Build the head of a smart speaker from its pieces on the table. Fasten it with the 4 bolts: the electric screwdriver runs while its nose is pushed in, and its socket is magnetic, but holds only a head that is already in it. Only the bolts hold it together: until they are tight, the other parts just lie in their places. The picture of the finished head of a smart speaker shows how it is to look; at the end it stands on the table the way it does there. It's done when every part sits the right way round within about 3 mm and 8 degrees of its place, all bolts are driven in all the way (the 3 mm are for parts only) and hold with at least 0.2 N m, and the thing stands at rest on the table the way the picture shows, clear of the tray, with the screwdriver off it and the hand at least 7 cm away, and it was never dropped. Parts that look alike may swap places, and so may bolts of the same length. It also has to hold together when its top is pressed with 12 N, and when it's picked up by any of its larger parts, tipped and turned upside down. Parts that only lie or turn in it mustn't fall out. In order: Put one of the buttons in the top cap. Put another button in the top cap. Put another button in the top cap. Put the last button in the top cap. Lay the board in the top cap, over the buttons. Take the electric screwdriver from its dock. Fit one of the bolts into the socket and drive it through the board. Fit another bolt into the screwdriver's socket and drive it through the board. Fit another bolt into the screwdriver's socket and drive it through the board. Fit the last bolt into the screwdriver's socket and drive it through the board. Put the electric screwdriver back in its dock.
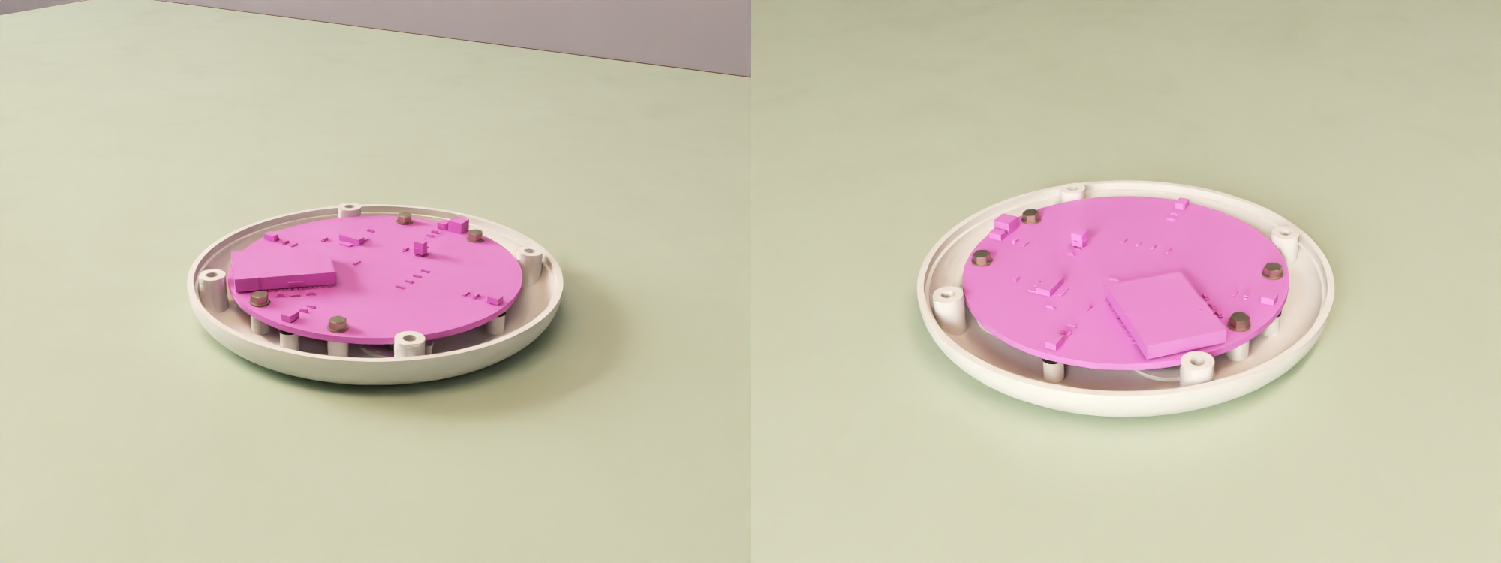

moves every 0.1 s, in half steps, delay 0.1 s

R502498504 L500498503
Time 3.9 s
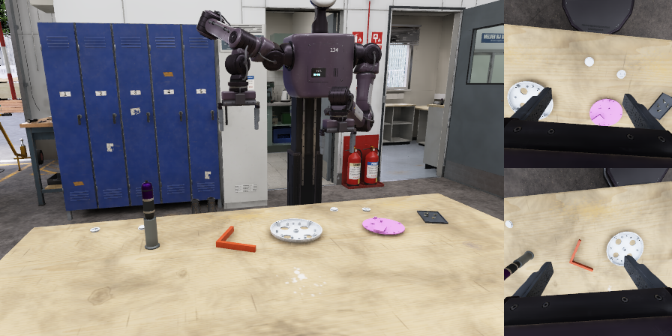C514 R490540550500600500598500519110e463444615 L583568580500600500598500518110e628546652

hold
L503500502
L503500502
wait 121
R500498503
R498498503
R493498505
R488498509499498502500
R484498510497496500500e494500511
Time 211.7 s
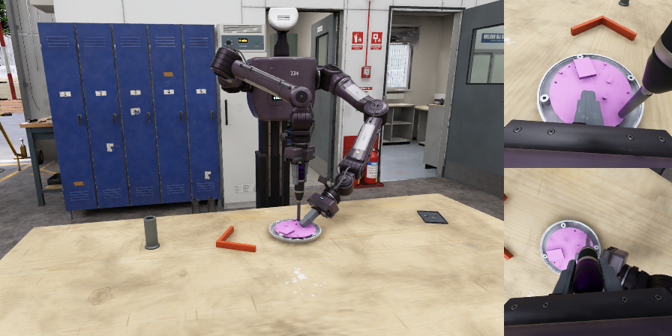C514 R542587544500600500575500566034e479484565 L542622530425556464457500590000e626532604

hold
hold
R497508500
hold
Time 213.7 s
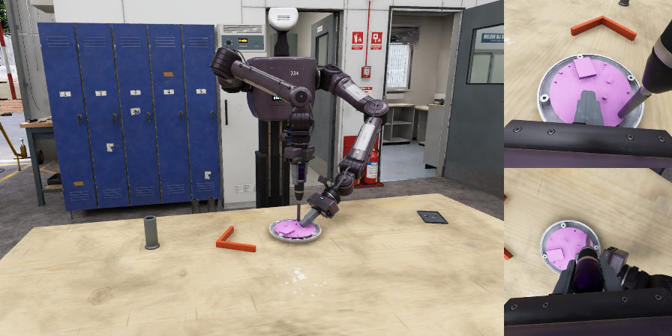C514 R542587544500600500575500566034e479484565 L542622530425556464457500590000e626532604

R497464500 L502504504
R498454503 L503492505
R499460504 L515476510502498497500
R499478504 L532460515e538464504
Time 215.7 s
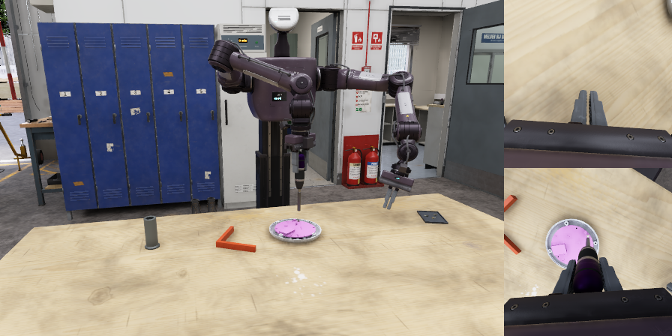C514 R542577544500600500576500566034e477477566 L630616553470594485412479543004e658504625

L606496530516476482500
L609494530516474482504
L606494527515474481500
L603494528513476480500
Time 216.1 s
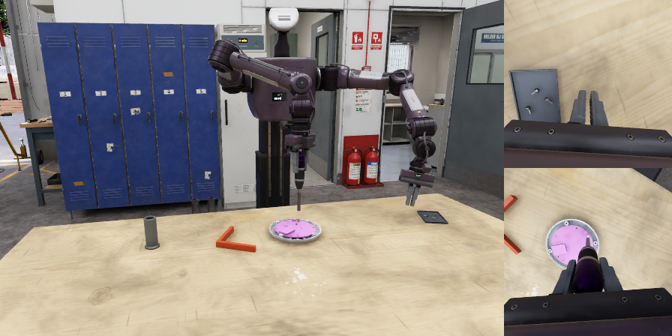C514 R542577544500600500576500566034e477477566 L651615559483598492404485525006e658502626

L594502526512478479500
L584514520509480482500
L556524513507486488500
L522526507502494494500
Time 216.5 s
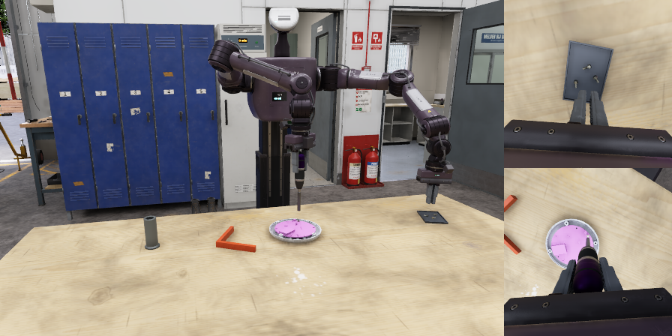C514 R542577544500600500576500566034e477477566 L675617564498600500400499506006e656504623

L502518504
L498506503
hold
hold
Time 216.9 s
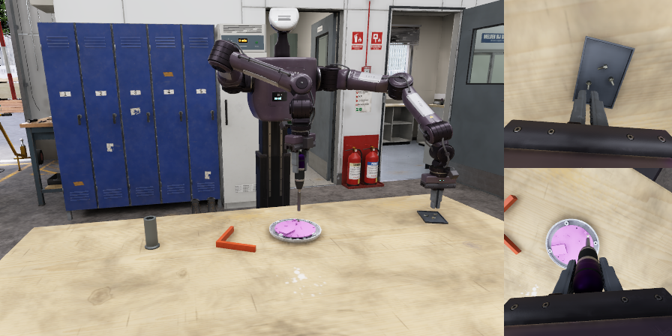C514 R542577544500600500576500566034e477477566 L676621564500600500400500505006e656506623

hold
hold
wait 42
L498500503
L498508503
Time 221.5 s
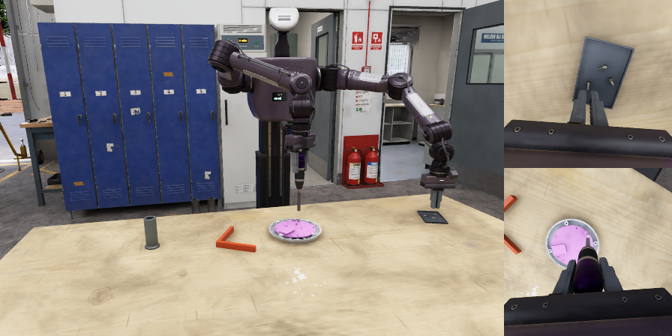C514 R542577544500600500576500566034e477477566 L676621564500600500400500505006e656506623

L498518503
L498520503
L498516503
L496512502500502500500
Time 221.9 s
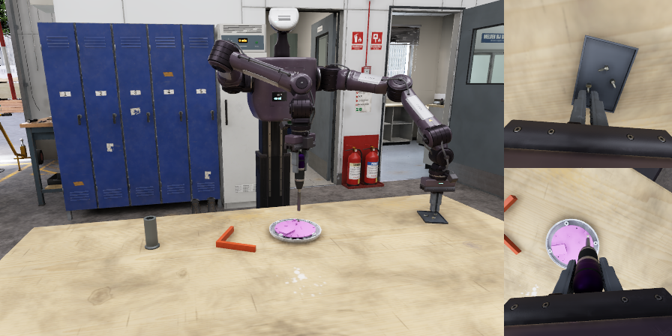C514 R542577544500600500576500566034e477477566 L676624564500600500400500505006e655508621

L498510503
L498508503
L498506503
L499504502
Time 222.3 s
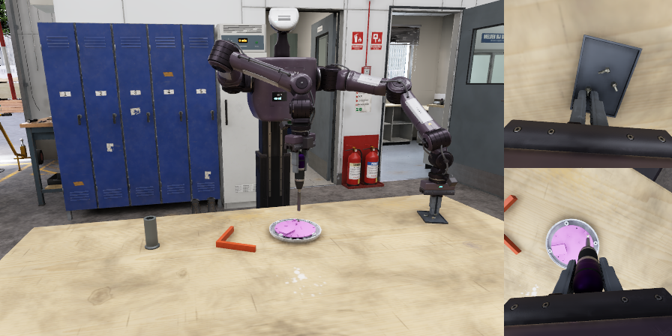C514 R542577544500600500576500566034e477477566 L676627564500600500400500506006e654510620

hold
hold
L499500502500500500494
hold
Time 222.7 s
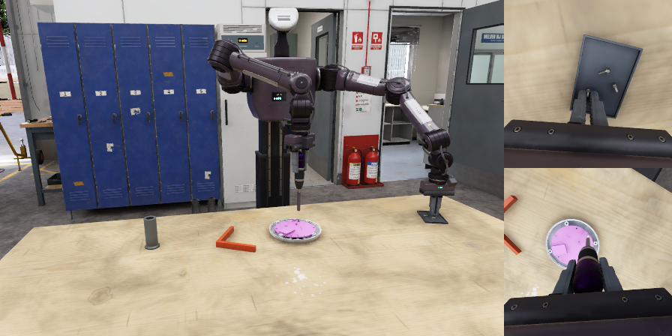C514 R542577544500600500576500566034e477478566 L676628564500600500400500505006e653511620

hold
L498500503
hold
hold
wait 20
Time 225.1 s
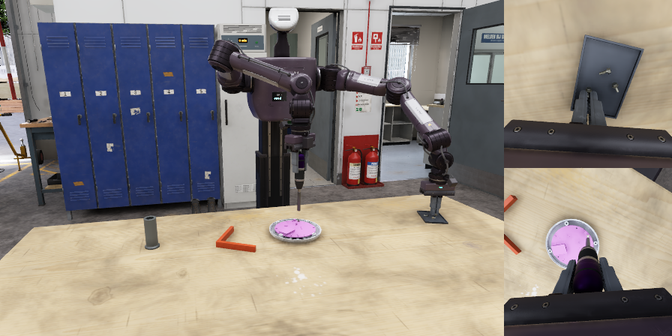C514 R542577544500600500576500566034e477478566 L676628564500600500400500505002e653511620

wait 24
R496488502 L498492503
R499476502 L496478502
R513460503e515478504 L483458502498504503500
R536446506 L465440503493508509500
R561450510 L433452498484514518500
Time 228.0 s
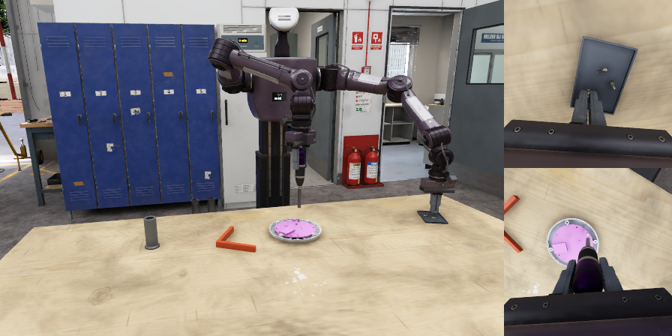C514 R544571544500600500576500565034e479473567 L674622564498600499400498508002e657505625

R576470514 L402476492476522527500
R560488511498500499500 L385490488471526533500
R528496507 L380492487468528534500
R504496501 L376492489465526531500
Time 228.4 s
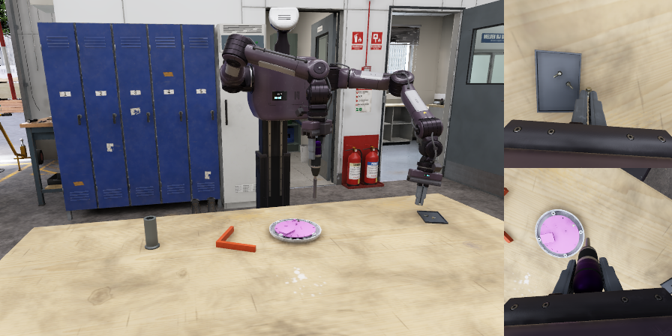C514 R558565546500600500575500566034e489473568 L656617562480597485404483523002e661503634

R499494502 L375490488464526530500
R502494504 L379490489462524529500
R503496505 L383492490461522528500
R505498504 L383492490458522528500
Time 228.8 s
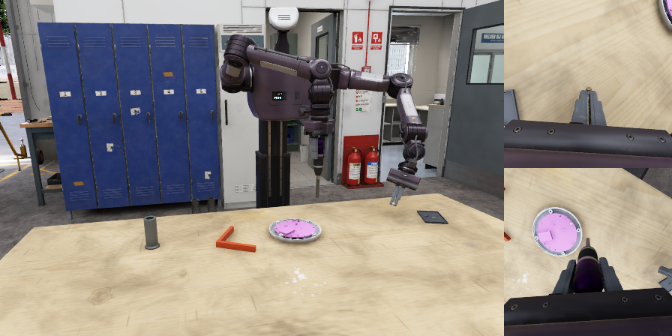C514 R559565546500600499576500565034e490473568 L630615559455583468416473546002e663507641

L382490489456520527500
R502496501 L381490490456518524500
Re512496504 L381490490454516523500
R500496503 L382488491451514523500e475558470
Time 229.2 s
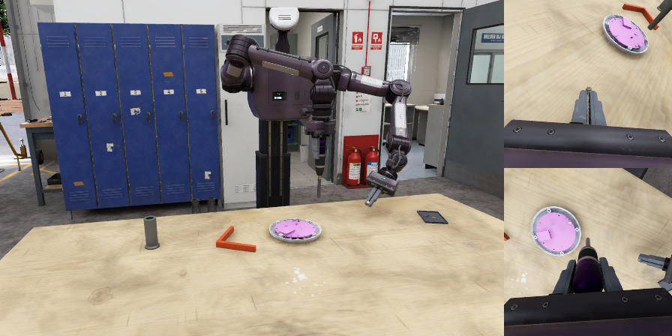C514 R560565546500600499576500565034e492473568 L605613557435560453430476567002e662514641

L385486491451512523500
L385488488454510520500
L387494485459506516500
L400498478470504512500
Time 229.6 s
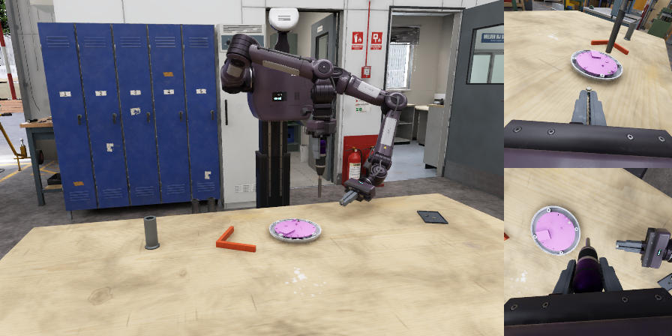C514 R561565547500600499576500565034e492473568 L580611554423530444440491579002e655528635

L417502470481502508500
L440504473
L462504483497500500500
L482500491
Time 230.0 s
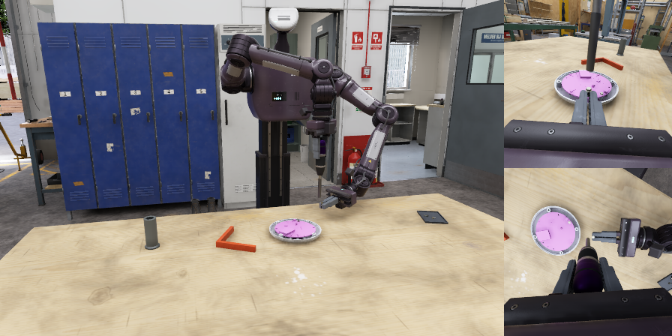C514 R561565546500600499576500565034e492473568 L561611547420516442441500581002e644540628

hold
hold
hold
hold
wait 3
